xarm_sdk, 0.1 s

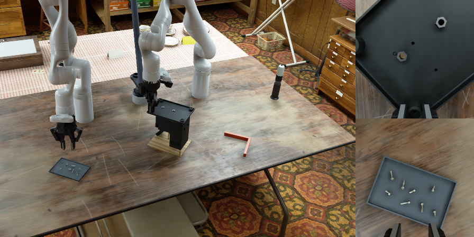R 374 -468 110, 16 -7 -98, -42 -91 0, 31. L 379 -93 221, 0 0 -100, 100 1 0, 17. Camera 1738 -632 1211, -73 36 -58, 41 91 5
right.set_servo_cartesian([373.7, -467.6, 109.7, -179.9, -10.2, -24.6])
right.set_gripper_position(305)
left.set_servo_cartesian([378.8, -93.0, 221.4, 180.0, -0.2, 90.3])
left.set_gripper_position(168)

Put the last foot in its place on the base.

left.set_servo_cartesian([379.8, -93.0, 220.4, 180.0, -0.2, 90.3])
left.set_gripper_position(299)
